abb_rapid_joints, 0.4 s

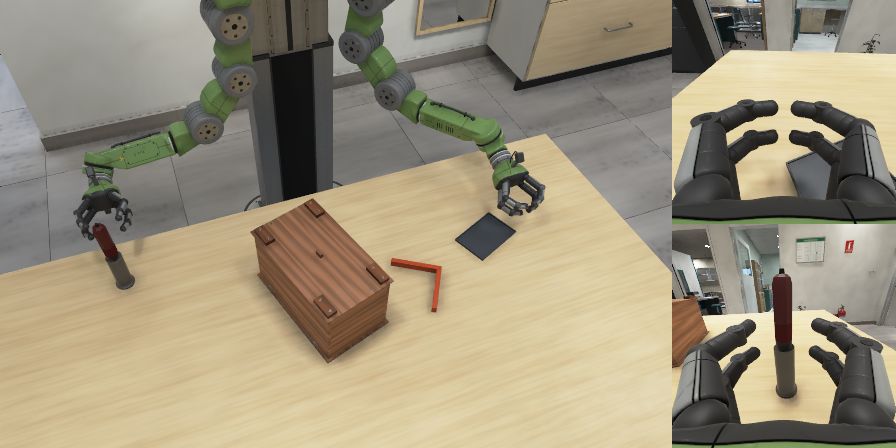R joints 84 1 27 61 126 -101 31, 373 -619 911, 100 -1 8, -1 -100 -3, 61, tips 19 -39 147, 18 39 147, -18 39 146, -18 -38 147. L joints 35 -11 46 58 74 -45 35, 651 426 859, 97 0 -26, 0 -100 0, 12, tips 18 14 131, 18 -14 130, -18 -14 130, -18 14 130. Torso joints 645. Base. Camera 1420 -403 1988, -61 23 -76, 34 94 0
T_ROB_R: MoveAbsJ [84.3,1.3,26.5,61.2,125.9,-101.1,31.0], vmax, fine, tool0;
T_ROB_R: g_MoveTo 61.2;
T_ROB_R: Set_thumb [18.6,-38.6,146.9];
T_ROB_R: Set_index [18.4,38.5,146.6];
T_ROB_R: Set_middle [-18.4,38.7,146.5];
T_ROB_R: Set_ring [-18.4,-38.5,146.5];
T_ROB_L: MoveAbsJ [34.8,-11.0,45.7,57.5,74.1,-44.7,35.0], vmax, fine, tool0;
T_ROB_L: g_MoveTo 11.6;
T_ROB_L: Set_thumb [18.4,13.8,130.6];
T_ROB_L: Set_index [18.4,-13.7,130.5];
T_ROB_L: Set_middle [-18.4,-13.8,130.5];
T_ROB_L: Set_ring [-18.4,13.8,130.5];
Set_torso [645.4];
Set_base [0.0,0.0,0.0];

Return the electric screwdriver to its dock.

T_ROB_R: MoveAbsJ [85.5,1.3,26.6,61.1,126.9,-103.1,31.9], vmax, fine, tool0;
T_ROB_R: g_MoveTo 61.7;
T_ROB_R: Set_thumb [18.6,-38.4,146.3];
T_ROB_R: Set_index [18.4,38.2,146.7];
T_ROB_R: Set_middle [-18.4,38.4,146.6];
T_ROB_R: Set_ring [-18.4,-39.2,147.1];
T_ROB_L: MoveAbsJ [34.8,-11.0,45.7,57.5,74.1,-44.6,35.0], vmax, fine, tool0;
T_ROB_L: Set_index [18.4,-13.5,130.9];
T_ROB_L: Set_middle [-18.4,-13.8,130.4];
T_ROB_L: Set_ring [-18.4,14.0,130.5];
